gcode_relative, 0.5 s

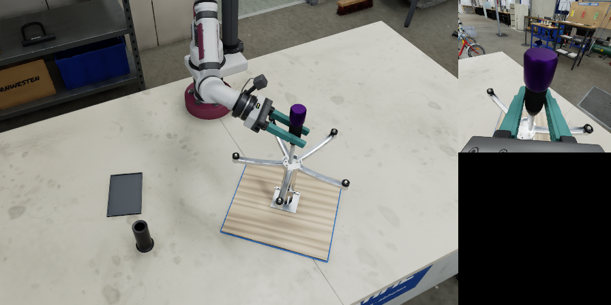R 498 30 289, 65 67 -37, 72 -69 1, 31. Camera 1041 -421 1014, -59 28 -75, 43 90 0

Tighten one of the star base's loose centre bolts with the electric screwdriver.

G91 G1 X-5.2 Y-4.4 Z-8.3 A0.0 B0.0 C0.0 S0.1
